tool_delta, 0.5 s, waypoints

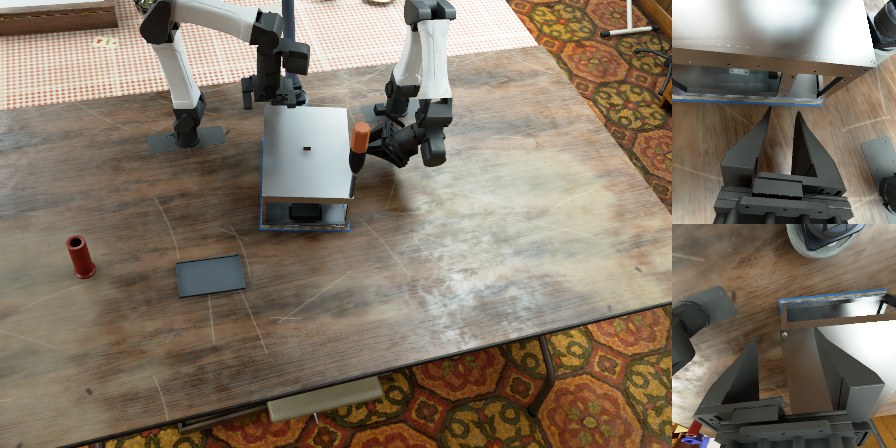R -71 1173 1331, 0 100 -1, 99 0 15, 75. L 181 1239 1266, -73 68 7, 10 0 100, 32. Camera 2071, 7 78 63, 100 -9 0

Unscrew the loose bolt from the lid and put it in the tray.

R500500501500500500500 L501500500500500500500
